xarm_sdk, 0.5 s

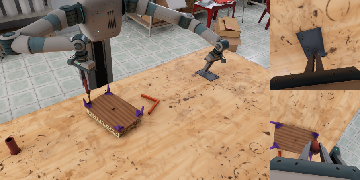R 503 -331 960, 0 1 -100, -94 -34 0, 35. L 597 569 790, -34 3 -94, -9 -100 1, 6. Base. Camera 1458 -644 1684, -66 44 -62, 55 83 0
right.set_servo_cartesian([502.7, -331.0, 959.7, -179.8, 0.3, -70.3])
right.set_gripper_position(234)
left.set_servo_cartesian([596.9, 569.0, 790.3, 179.6, 20.2, -5.3])
left.set_gripper_position(42)
base.move(0.0, 0.0, 0.0)

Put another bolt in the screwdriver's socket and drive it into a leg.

right.set_servo_cartesian([502.1, -330.8, 955.7, -180.0, 0.6, -70.3])
right.set_gripper_position(0)
left.set_servo_cartesian([598.0, 569.4, 783.0, 179.7, 20.1, -5.9])
left.set_gripper_position(50)
